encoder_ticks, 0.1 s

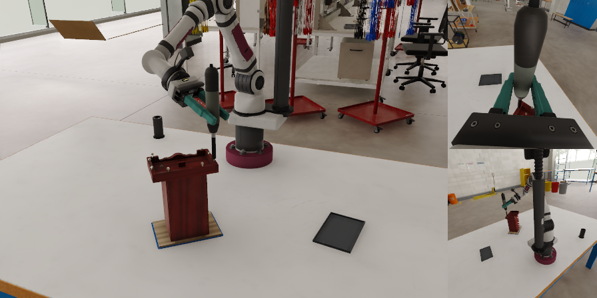R joints 18 23 101 44 90 32, 452 86 324, 31 86 -40, 94 -34 0, 32. Camera 1274 463 649, -83 -37 -41, -40 92 -2
2254,2314,3191,2552,3070,2416,32

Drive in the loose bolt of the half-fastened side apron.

2253,2320,3194,2553,3066,2413,0
